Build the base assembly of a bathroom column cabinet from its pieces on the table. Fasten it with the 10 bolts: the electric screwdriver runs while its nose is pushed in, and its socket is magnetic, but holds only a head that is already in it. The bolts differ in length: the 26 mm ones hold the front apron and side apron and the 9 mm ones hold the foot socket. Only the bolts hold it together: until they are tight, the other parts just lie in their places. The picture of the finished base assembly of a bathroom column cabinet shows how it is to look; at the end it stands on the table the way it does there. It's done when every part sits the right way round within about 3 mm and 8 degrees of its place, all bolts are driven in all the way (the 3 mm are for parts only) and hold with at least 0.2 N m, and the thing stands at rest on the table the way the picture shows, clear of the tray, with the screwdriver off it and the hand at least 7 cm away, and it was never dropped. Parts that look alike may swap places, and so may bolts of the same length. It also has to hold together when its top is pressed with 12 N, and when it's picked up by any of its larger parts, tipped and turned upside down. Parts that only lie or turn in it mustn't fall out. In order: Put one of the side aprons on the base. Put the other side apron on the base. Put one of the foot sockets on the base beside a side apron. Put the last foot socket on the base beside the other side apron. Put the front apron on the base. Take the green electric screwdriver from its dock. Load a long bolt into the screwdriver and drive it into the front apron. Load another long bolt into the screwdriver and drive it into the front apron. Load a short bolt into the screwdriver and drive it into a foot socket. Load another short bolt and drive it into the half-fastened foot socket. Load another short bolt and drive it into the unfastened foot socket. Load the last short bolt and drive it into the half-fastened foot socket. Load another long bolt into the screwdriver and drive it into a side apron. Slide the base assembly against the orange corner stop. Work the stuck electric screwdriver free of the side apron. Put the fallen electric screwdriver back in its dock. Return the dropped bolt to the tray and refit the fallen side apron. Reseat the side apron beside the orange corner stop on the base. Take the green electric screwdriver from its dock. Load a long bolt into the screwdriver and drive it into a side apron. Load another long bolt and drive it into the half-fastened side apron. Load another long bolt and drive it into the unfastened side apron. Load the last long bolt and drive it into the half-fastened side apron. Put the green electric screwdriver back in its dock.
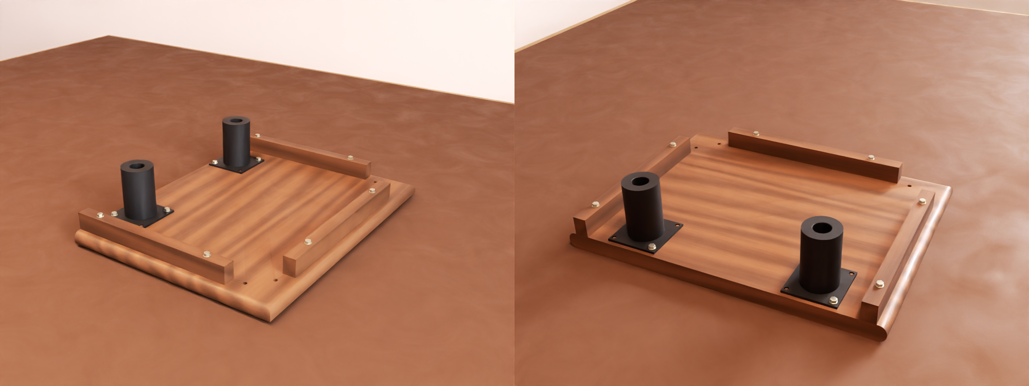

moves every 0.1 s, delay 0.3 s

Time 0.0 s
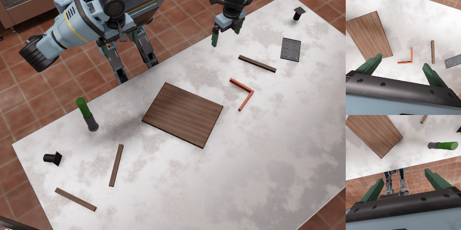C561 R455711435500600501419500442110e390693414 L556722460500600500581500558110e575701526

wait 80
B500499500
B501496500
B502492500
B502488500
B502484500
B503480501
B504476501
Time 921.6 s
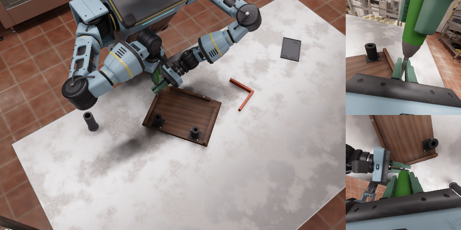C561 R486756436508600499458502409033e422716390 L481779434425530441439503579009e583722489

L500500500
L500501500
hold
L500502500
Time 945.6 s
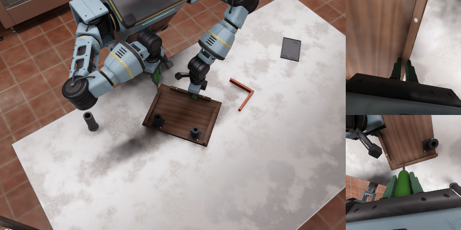C561 R486756436508600499458503409033e422717390 L530795438501600500534500594012e570692483

hold
hold
hold
hold
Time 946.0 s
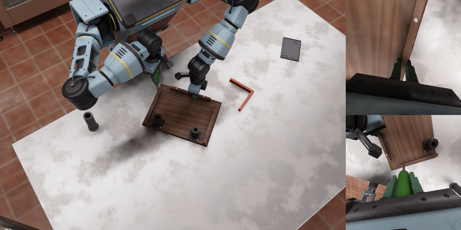C561 R486756436508600499458503409033e422717390 L530795438501600500534500594012e570692483

hold
hold
hold
hold
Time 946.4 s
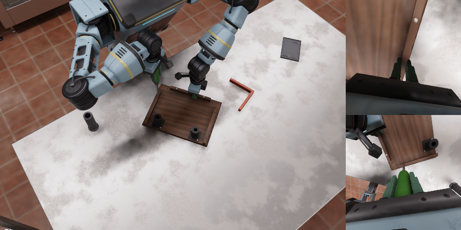C561 R486756436508600499458503409033e422717390 L530795438501600500534500594012e570692483

hold
hold
L500500497500502500500
L500500494500504500500
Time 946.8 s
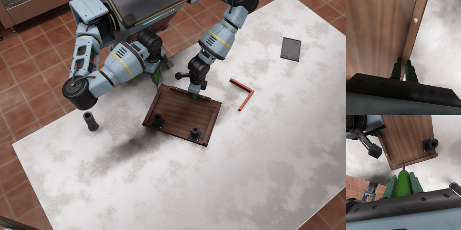C561 R486756436508600499458503409033e422717390 L530795438501600500534500594012e570692483

L499500491500506500500
L499500488500507500500
L498500488500508500500
L498500488499508500500
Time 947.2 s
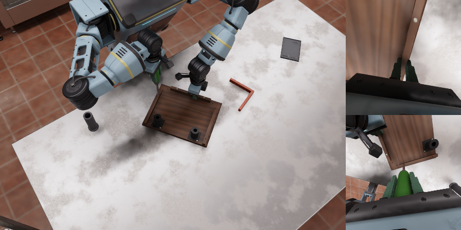C561 R486756436508600499458502409033e422717390 L530795437501600500538499593012e570693483

L497500488499508501500
L497500488499508501500
L497500488499509500500
L497500488499509500500
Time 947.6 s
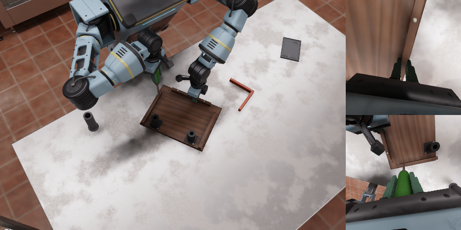C561 R486756436509600498458502409033e422716390 L530795432501600501546499589012e569696481

L496500489500508500500
L496500489499507500500
L497500493499505500500
hold
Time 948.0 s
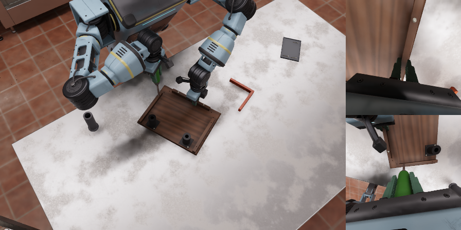C561 R486756436509600497458501409033e422716390 L530795428501600501555499584013e568699480

hold
L498500499
hold
hold
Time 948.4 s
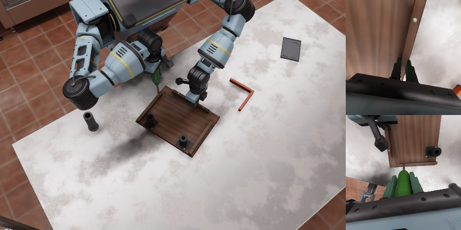C561 R486756436509600497458501409033e422716390 L529795426501600500557499582012e567699479

hold
hold
hold
hold
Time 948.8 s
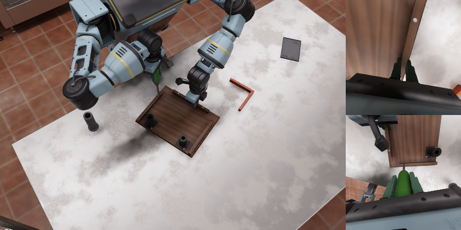C561 R486756436509600497458501409033e422716390 L529795426501600500558499582012e567699479

hold
hold
hold
hold
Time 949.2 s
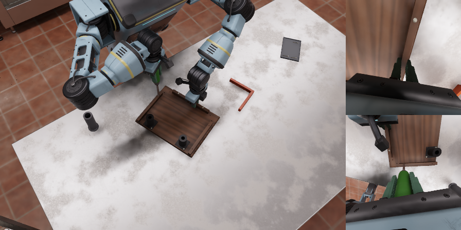C561 R486756436509600497458501409033e422716390 L529795426501600500558499582012e567699479

hold
hold
hold
hold
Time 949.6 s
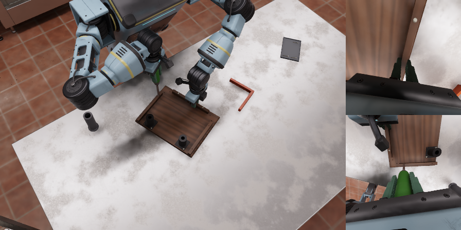C561 R486756436508600497458501409033e422716390 L529795426501600500558500582012e567699479

hold
hold
hold
hold
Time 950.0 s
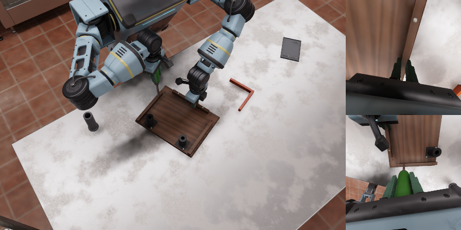C561 R486756436509600497458501409033e422716390 L529795426501600500558500582012e567699479

hold
hold
hold
hold
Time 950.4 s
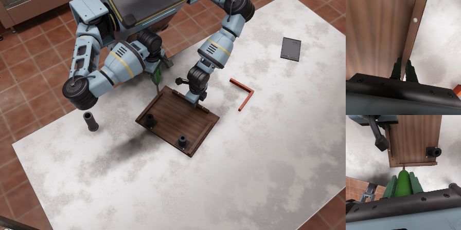C561 R486756436509600497458501409033e422716390 L529795426501600500558499582012e567699479

hold
hold
hold
R500499501503500501500
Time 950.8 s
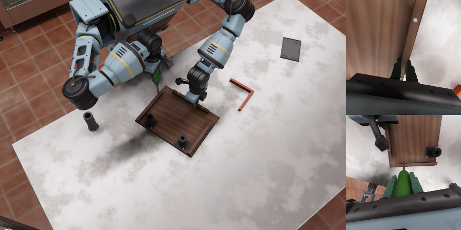C561 R486756436509600497458501409033e422716390 L529795426501600500558499582012e567699479

hold
hold
hold
hold
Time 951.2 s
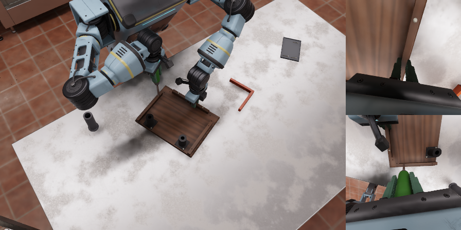C561 R486756436509600498458501409033e422716390 L529795426501600500558499582012e567699479

hold
hold
hold
hold
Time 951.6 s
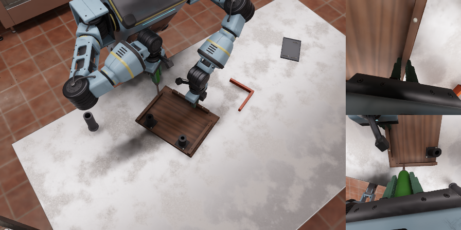C561 R486756436509600498458501409033e422716390 L529795426501600500558499582012e567699479

hold
hold
hold
hold
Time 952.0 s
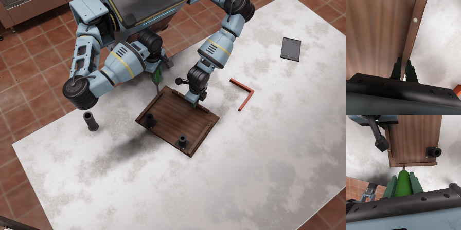C561 R486756436508600498458501409033e422716390 L529795426501600500558499582012e567699479

hold
hold
hold
hold
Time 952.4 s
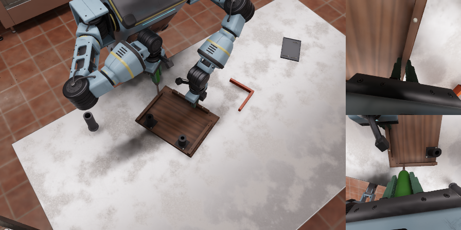C561 R486756436508600498458501409033e422716390 L529795426501600500558499582012e567699479

hold
hold
B500502500
B500503500
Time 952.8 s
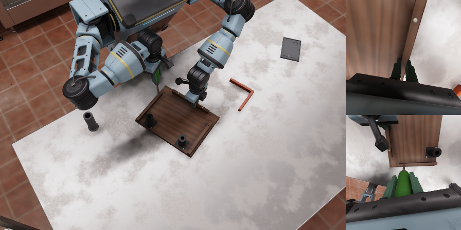C561 R486756436508600498458502409033e422716390 L529795426501600500558500582012e567699479

B499504500
B499505500
B499507500
B499508500
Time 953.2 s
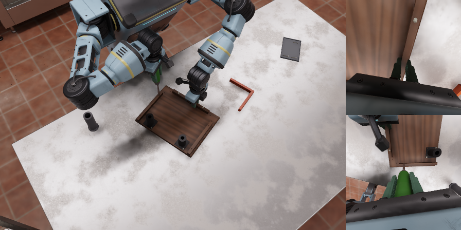C561 R487756437508600498458501409033e423716391 L529795426501600500558500581012e568699479

R501499501 B499509501
B498510501
B498511500
B498512500
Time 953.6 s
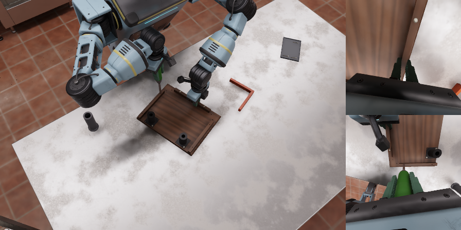C561 R489756439508600498458502409033e426716393 L532795428501600499559500581012e570700482

B498513500
B498514500
B498514501
B498514501
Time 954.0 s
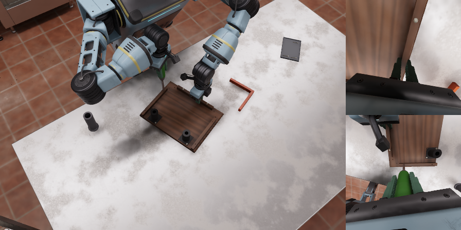C561 R493756443508600498458502409033e430716397 L536795432501600499559500581012e574700486

B498515500
B498516500
B498516500
B498516501
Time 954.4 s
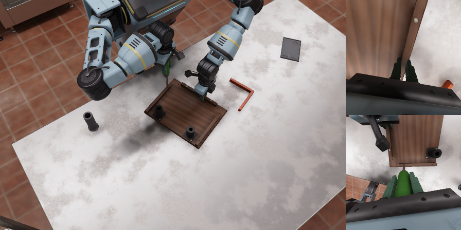C561 R498756448508600499458502409033e435716402 L540795437501600499559500581012e579700490

B498517501
B497517500
B497516500
R500499501501500499500 L500500501500500500500 B501496500
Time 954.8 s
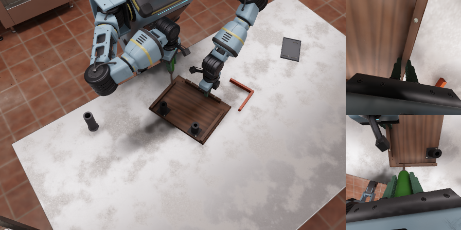C561 R503756453508600499458502409033e440716407 L546795442501600499559500581012e584700496

hold
hold
hold
hold
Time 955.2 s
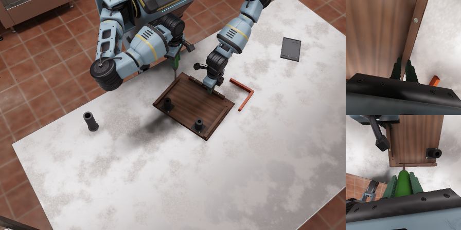C561 R505756454508600498458502409033e441717407 L547795444501600499559500581012e585700497

hold
hold
hold
R501499500501500500500
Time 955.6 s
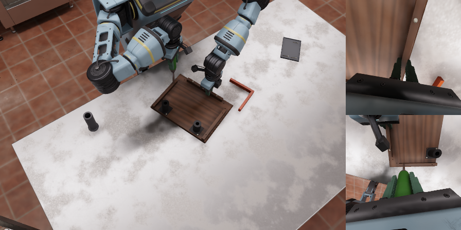C561 R504756454508600498458502409033e440717407 L546795443501600499559500581012e585700496

hold
R500499500501500499500 L500500500500500500500
hold
hold
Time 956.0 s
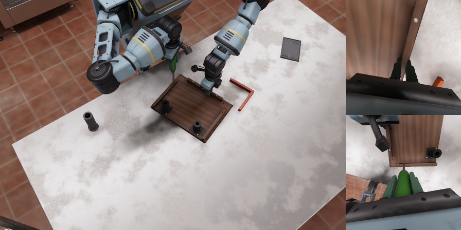C561 R504756453508600498458502409033e440716407 L546795443501600499559500581012e585700496

hold
R500499500
hold
hold
